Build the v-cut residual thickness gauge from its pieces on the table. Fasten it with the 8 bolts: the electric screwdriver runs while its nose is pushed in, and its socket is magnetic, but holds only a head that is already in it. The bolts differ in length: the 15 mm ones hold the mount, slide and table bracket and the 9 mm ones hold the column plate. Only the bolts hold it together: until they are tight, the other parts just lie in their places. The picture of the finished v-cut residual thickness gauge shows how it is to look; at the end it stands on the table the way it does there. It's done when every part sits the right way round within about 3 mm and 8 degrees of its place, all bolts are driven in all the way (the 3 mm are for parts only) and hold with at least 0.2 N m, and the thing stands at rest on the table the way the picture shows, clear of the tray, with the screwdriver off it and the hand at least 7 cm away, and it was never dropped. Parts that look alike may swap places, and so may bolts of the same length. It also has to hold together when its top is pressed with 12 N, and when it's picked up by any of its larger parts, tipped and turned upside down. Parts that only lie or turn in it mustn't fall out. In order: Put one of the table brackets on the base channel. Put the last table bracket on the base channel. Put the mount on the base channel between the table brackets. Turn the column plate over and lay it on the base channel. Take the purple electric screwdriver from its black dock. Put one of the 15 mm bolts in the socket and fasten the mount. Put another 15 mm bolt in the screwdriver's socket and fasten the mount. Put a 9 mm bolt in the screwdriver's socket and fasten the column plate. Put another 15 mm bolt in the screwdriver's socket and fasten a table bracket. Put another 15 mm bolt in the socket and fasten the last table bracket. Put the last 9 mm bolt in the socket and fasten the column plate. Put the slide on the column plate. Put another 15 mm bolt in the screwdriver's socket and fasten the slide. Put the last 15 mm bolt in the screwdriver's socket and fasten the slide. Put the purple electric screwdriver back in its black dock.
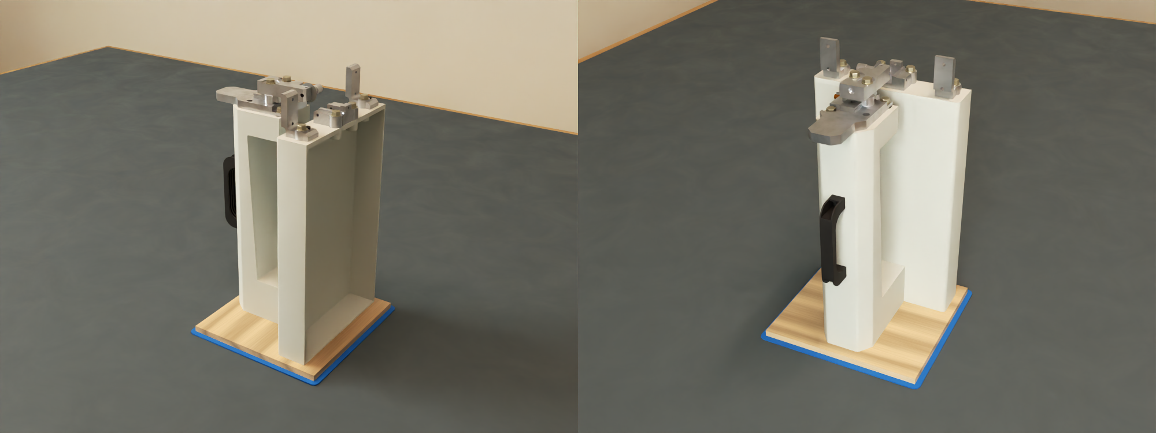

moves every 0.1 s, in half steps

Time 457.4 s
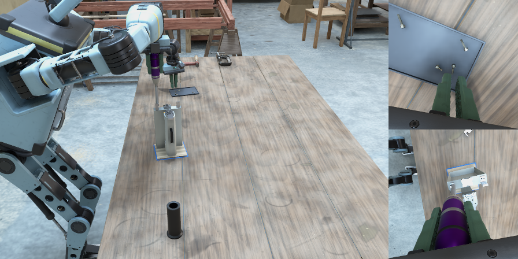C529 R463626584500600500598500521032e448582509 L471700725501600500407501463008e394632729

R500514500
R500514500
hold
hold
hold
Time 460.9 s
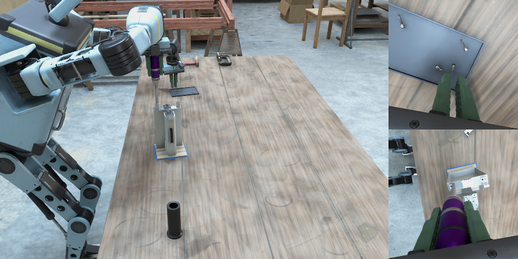C529 R463628584500600500598500521032e448584509 L471700725501600500407501463008e394632729

hold
hold
R502510500
hold
hold
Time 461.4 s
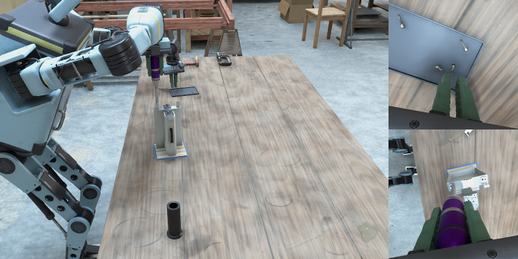C529 R463628584500600500598500521032e448584509 L471700725501600500407501463008e394632729

hold
R500510500
hold
hold
hold
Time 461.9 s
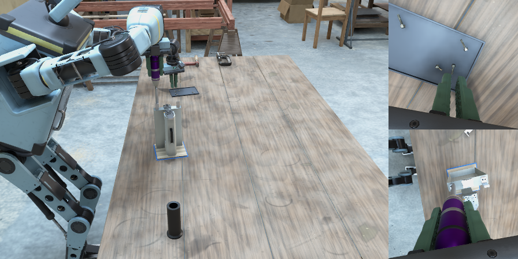C529 R463628584500600500598500521032e448584509 L471700725501600500407501463008e394632729

hold
R500510498
hold
hold
R502510500
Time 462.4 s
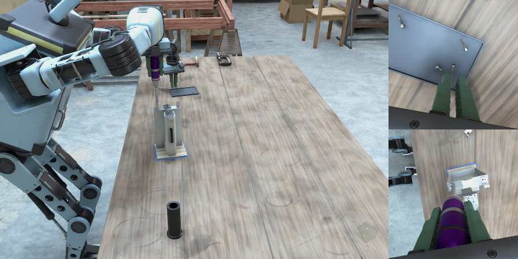C529 R463628584500600501598500522032e448584509 L471700725501600500407501463008e394632729

hold
hold
hold
R500510498
hold
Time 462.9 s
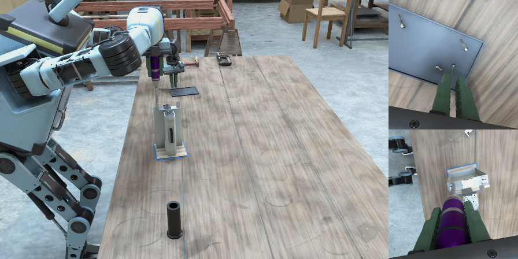C529 R463628584500600501598500521032e448584509 L471700725501600500407501463008e394632729

hold
hold
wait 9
R500506500
R500496498
R500484498
